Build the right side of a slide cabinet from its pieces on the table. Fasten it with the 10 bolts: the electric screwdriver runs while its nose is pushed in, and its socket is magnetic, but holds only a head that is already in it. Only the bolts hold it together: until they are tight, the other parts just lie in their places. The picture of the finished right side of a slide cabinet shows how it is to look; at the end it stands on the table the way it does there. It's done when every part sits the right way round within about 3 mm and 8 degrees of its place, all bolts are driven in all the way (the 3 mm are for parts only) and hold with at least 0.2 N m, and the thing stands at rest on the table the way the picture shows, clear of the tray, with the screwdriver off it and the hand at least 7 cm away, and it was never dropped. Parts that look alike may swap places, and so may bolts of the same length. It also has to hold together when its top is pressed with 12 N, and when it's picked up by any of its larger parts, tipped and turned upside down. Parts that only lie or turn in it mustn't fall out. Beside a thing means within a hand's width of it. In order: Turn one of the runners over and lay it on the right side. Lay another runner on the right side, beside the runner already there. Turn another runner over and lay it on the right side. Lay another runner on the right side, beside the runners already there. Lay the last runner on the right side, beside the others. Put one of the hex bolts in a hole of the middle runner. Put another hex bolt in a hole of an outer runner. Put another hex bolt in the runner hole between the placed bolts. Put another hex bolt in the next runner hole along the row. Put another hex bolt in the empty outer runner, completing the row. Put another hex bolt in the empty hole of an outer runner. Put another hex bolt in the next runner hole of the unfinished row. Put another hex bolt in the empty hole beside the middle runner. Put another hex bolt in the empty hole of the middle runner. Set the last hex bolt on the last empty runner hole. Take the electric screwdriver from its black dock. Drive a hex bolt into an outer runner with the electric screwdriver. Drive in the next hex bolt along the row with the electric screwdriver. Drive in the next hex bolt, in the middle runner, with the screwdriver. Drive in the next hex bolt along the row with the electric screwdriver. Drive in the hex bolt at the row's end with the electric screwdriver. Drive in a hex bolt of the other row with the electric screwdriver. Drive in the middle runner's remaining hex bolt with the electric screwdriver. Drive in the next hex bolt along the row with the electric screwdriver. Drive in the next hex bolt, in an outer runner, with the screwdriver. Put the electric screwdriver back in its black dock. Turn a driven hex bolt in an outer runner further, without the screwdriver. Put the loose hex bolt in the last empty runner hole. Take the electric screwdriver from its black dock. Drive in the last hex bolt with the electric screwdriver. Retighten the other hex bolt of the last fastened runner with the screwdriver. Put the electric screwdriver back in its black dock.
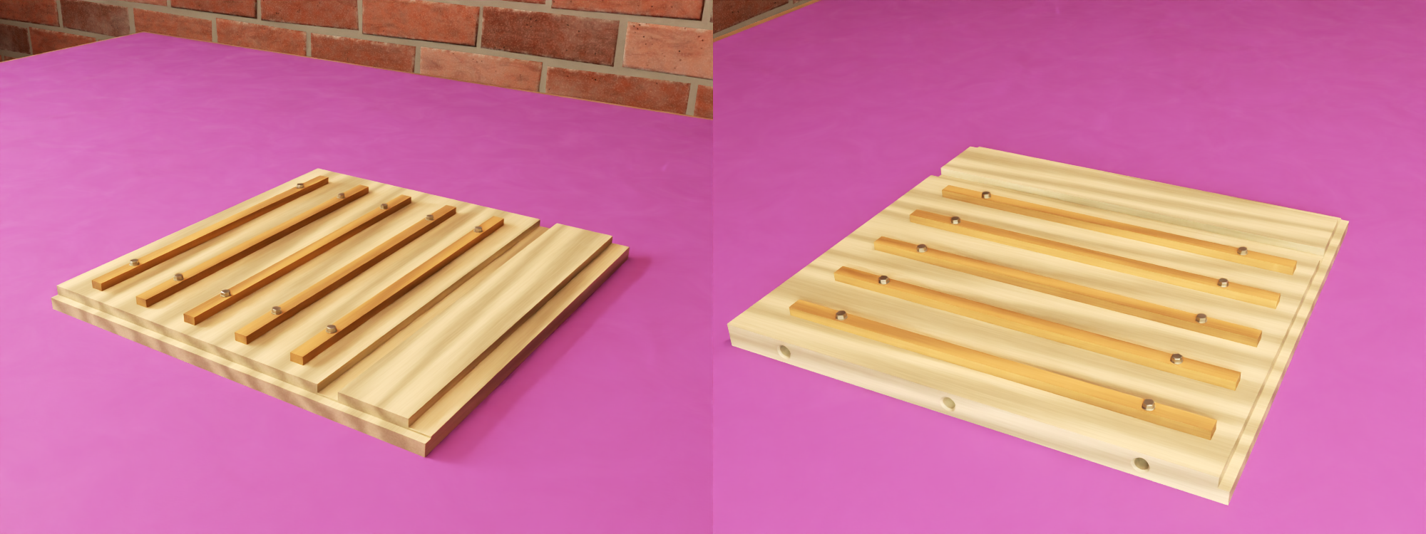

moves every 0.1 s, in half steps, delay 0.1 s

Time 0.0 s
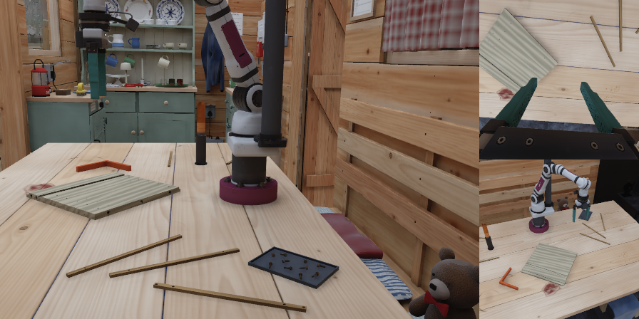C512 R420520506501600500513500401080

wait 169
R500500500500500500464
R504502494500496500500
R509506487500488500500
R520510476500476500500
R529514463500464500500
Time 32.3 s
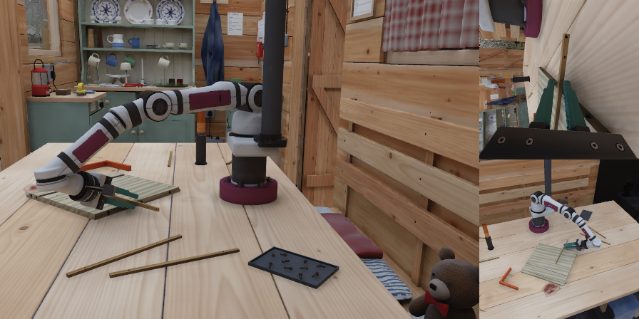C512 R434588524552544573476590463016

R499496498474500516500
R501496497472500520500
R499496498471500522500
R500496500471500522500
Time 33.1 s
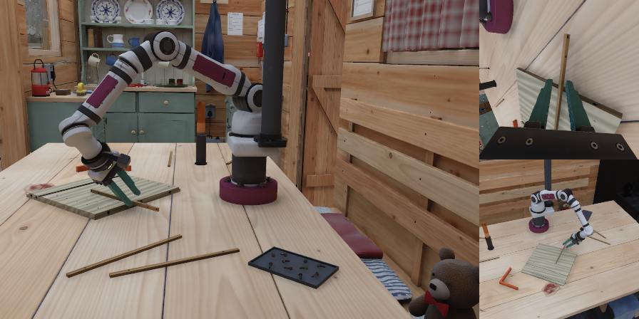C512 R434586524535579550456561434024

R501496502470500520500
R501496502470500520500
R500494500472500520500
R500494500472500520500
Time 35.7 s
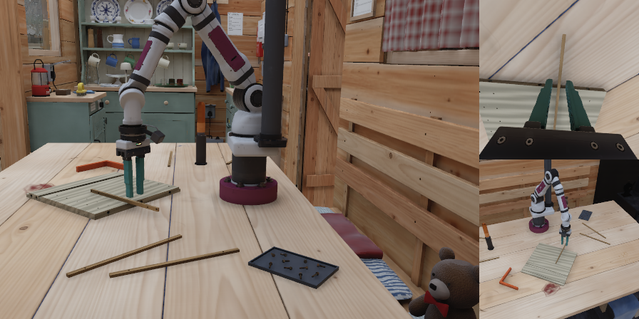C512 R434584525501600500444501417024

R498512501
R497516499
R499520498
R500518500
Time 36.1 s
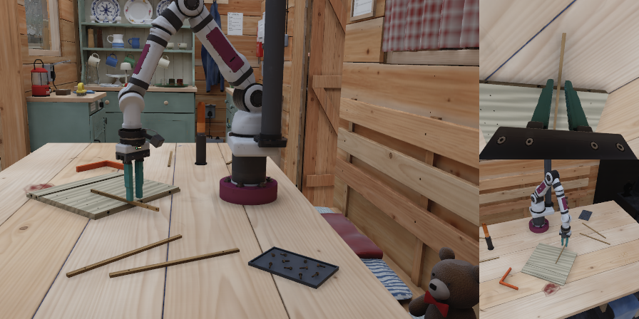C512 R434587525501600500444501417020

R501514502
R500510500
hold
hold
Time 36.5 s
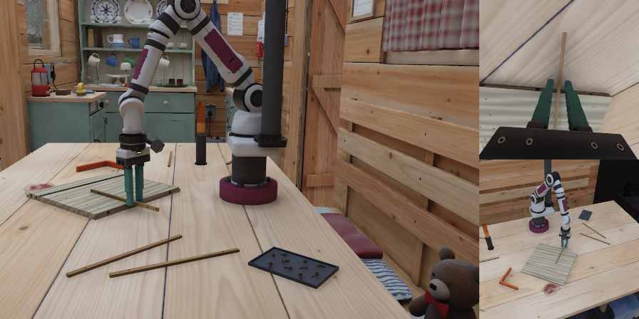C512 R434590525501600500444501417020

R500500500498500501480
hold
hold
hold
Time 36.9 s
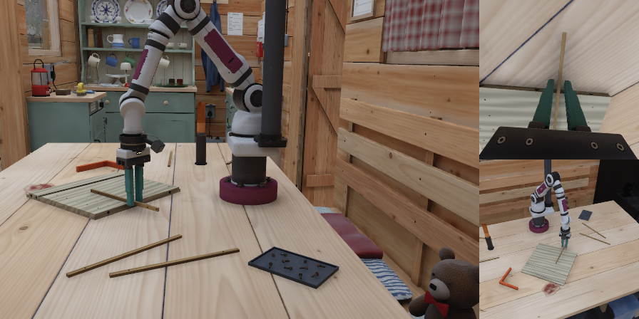C512 R434590525501600499444500417010

hold
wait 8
R500498500502500499500
R500496500503500497500
R500494500508500494500
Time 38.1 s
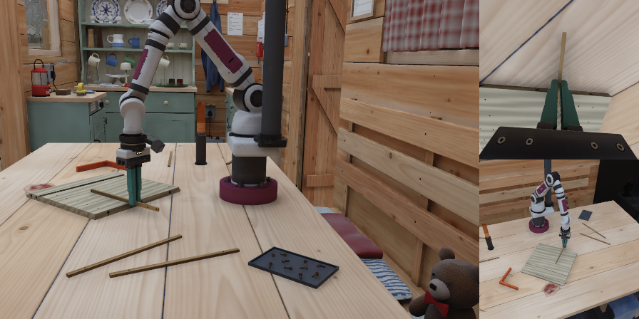C512 R434590525501600500444500417005

R500496500513500490500
R503496501522500486500
R503496501527498481500
R501498502530500480500
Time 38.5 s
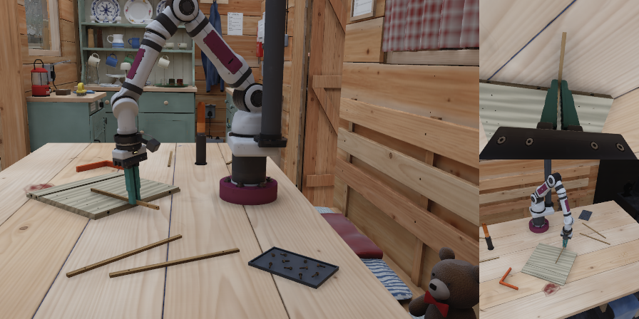C512 R434589525508599509444512418005

R499500503530500480500
R501500502530500480500
R501500502530500480500
R503502501530500480500
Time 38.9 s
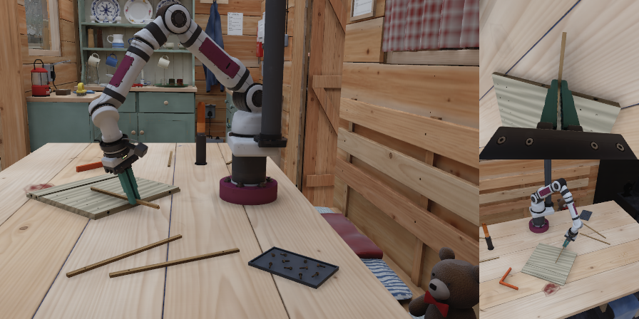C512 R434588526522593530448538423005

R503502501530500480500
R503502501530500480500
R503504501527500481500
R501506502519500485500
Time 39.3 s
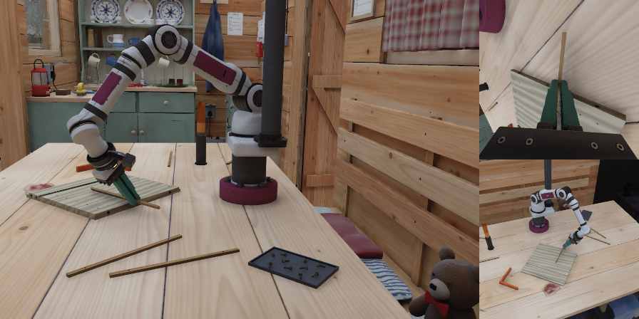C512 R434589526537578551457563436005

R501504502513500490500
R500504500
R502504499504500498500
hold
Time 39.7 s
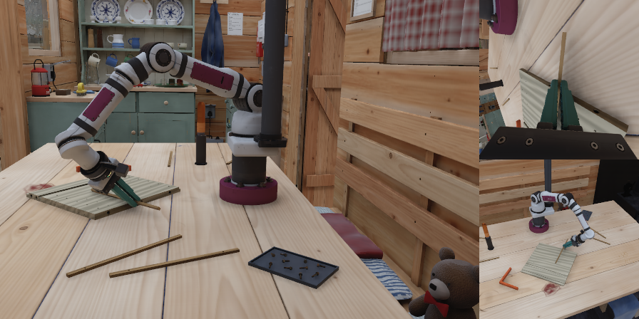C512 R435589526541571557461571441005

hold
hold
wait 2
R500500500500500500515
hold
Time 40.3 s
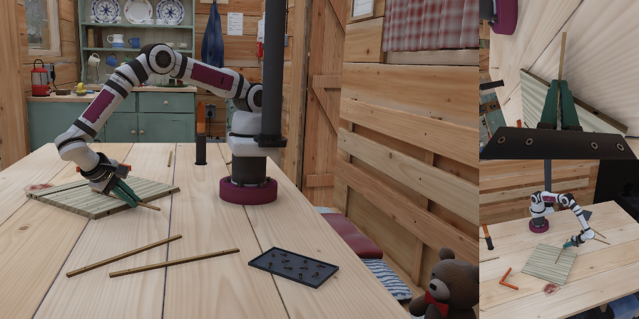C512 R435589526541570558461571442005

hold
hold
hold
R498498501
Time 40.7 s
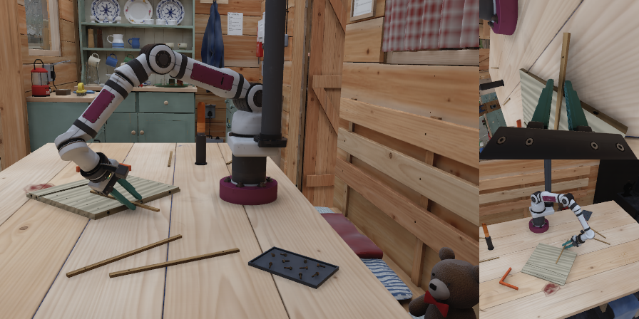C512 R435590526541570558461571442020

R497496499
R496492495498500501500
R494490492495500502504
R494490492490500507500
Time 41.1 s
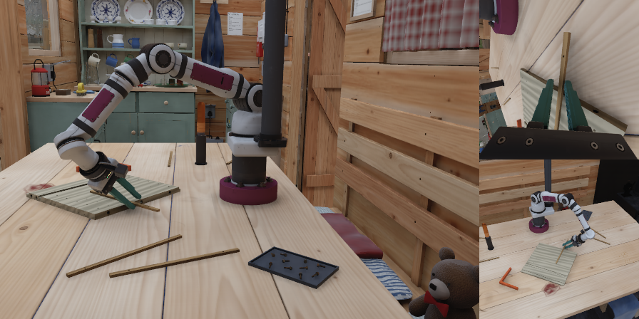C512 R434589525541570558461571441020

R497490493485500511500
R498492496479500516500
R498494501473500519500
R501494502472500520500
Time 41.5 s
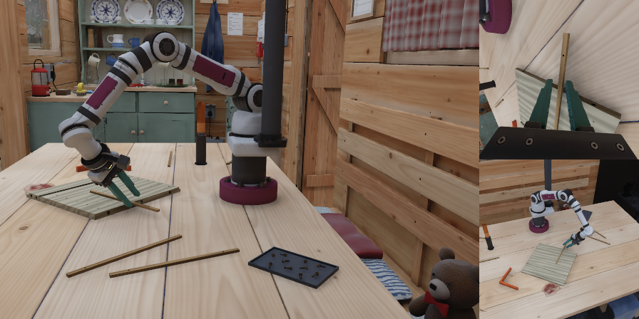C512 R433587524535579550456561434024

R503494501470500520500
R502494499468500521500
R500494500470500520500
R501494502470500520500
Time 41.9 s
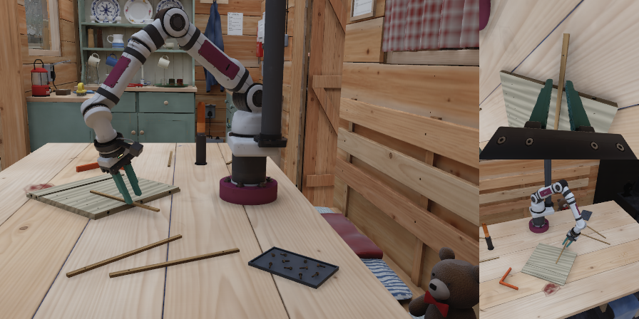C512 R434586524522592531449538423024

R501494502470500520500
R500494500472500520500
R500494500475500518500
R500496500482500513500
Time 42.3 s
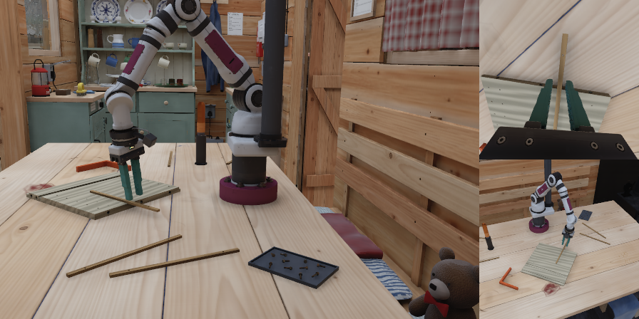C512 R434585525508599510445513418024

R499496503488500508500
R498498501494500505500
R500500500
hold
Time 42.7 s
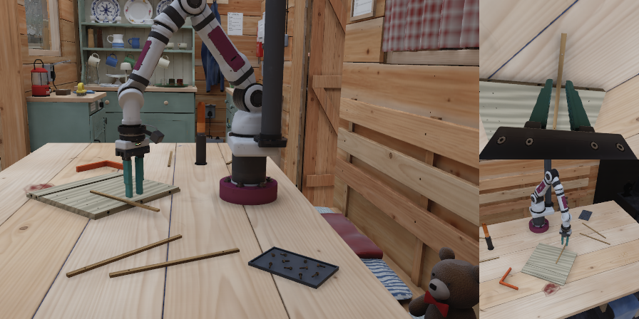C512 R434584525501600500444500417024

hold
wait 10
R500500500500500500496
R500504500
R500508500
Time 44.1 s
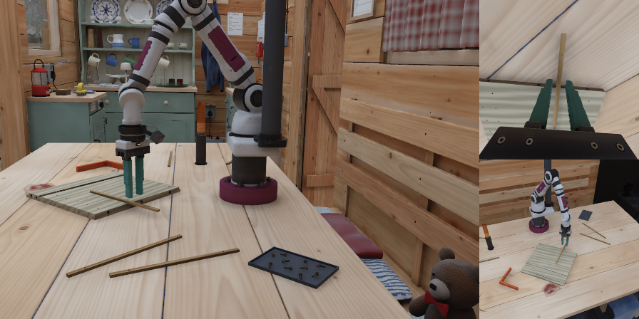C512 R434585525501600500444500417024

R500514500500500500506
R502520499
R502520499
R500518500
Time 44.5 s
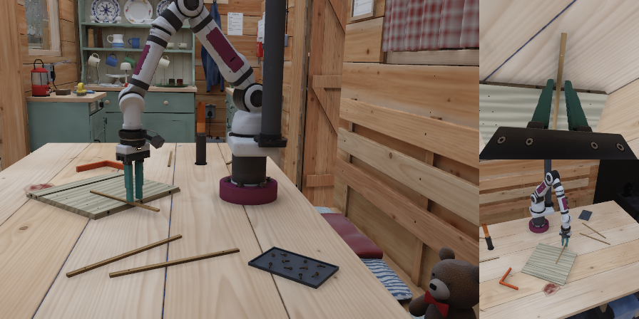C512 R434588525501600500444500417020

R500512500
R502508499
hold
hold
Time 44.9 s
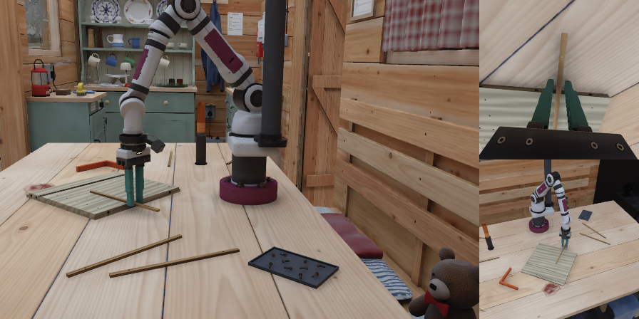C512 R434590525501600500444500417020

R500500500500500500480
hold
hold
hold
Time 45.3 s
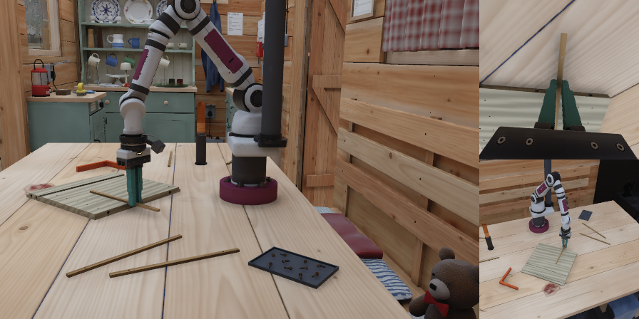C512 R434590524501600500444500417008

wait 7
R500498500
R499492498
R497484499500502500500
R498478501500510500500
R495476504500520500500
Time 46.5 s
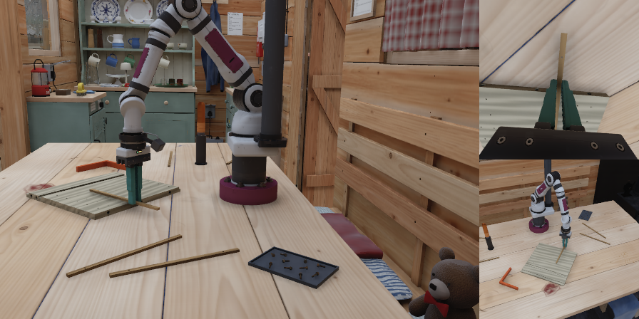C512 R434589524501600500444500417008

R492476506499532498500
R488478508499544498500
R489484509500554500500
R488490512500558500500
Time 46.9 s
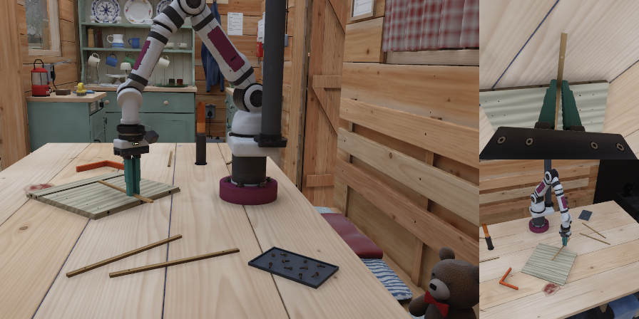C512 R432583526501600499424500435008

R486494513500558500500
R485494511500560500500
R487496510501560502500
R485496511501558502500
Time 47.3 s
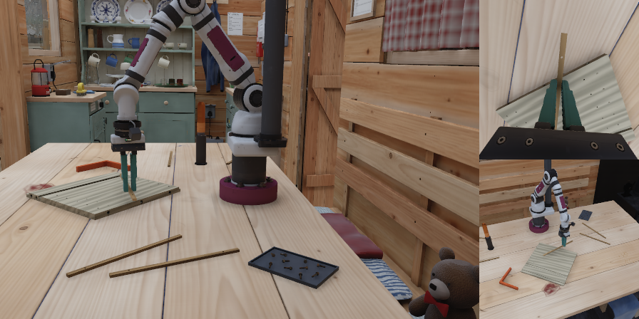C512 R429582528501600499404501473008

R485498511500558500500
R487500510500560500500
R489502509500560500500
R489504509500558500500
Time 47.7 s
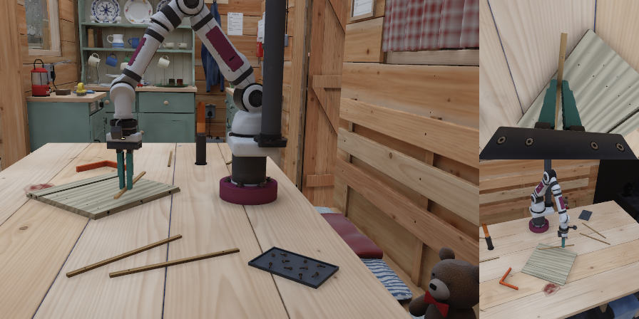C512 R427582529500600499401501510008

R489508509500554500500
R489514509501546502500
R493518508501534502500
R496520506500520500500
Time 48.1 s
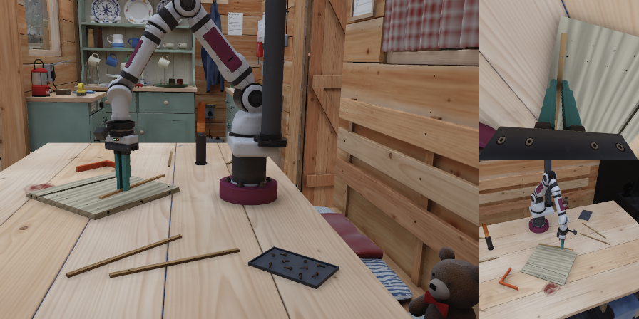C512 R424583531500600499412501547008

R497518503500510500500
R498512501
hold
hold
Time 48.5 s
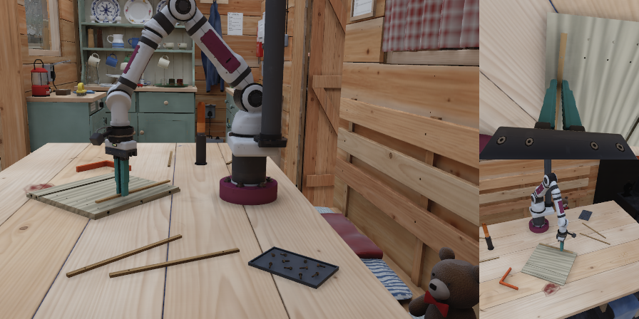C512 R423587532500600499417500556008

hold
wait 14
R500502500
R500506500502500499500
R500508500
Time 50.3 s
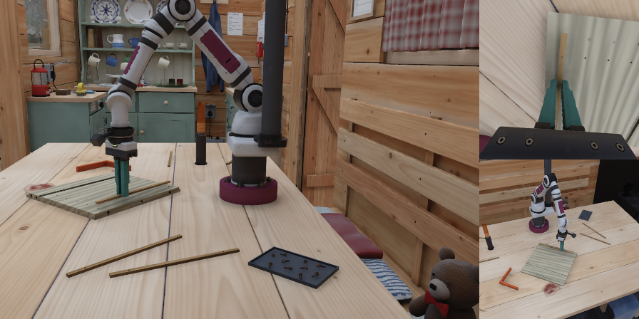C512 R423587532500600499417500556008

R500510500
R500510500
R500510500
R500508500
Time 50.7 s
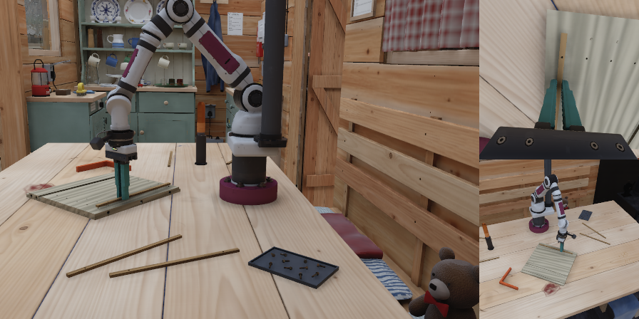C512 R423589532500600500417500556008

R500504500500500500515
R500502500500500500511
hold
hold
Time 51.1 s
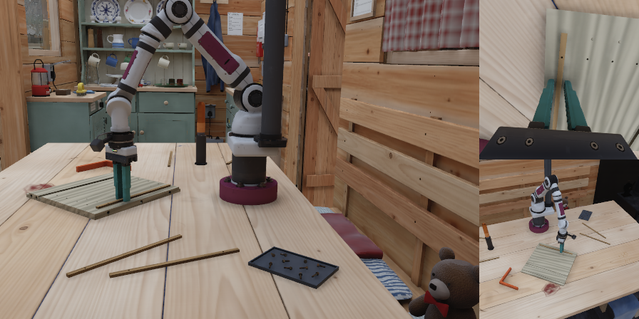C512 R423590532500600500417500556019

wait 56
R500498500
R500492500
R501486497500496500525
R504480489500486500500
R509476481500474500500
